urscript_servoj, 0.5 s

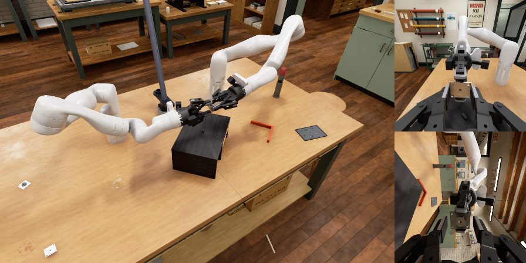R joints -35 67 -63 129 -93 36 90, 399 11 285, 5 100 1, 0 -1 100, 48. L joints -49 61 -73 125 -52 28 134, 400 51 289, 0 -98 -18, -100 0 0, 36. Camera 1112 -519 932, -62 42 -66, 54 84 2
servoj([-0.6101, 1.1690, -1.0945, 2.2455, -1.6218, 0.6227, 1.5666]) # right
rq_move(110) # right
servoj([-0.8478, 1.0702, -1.2718, 2.1738, -0.9126, 0.4934, 2.3377]) # left
rq_move(147) # left

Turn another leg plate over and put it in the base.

servoj([-0.6071, 1.1669, -1.0923, 2.2436, -1.6208, 0.6250, 1.5647]) # right
rq_move(176) # right
rq_move(176) # left
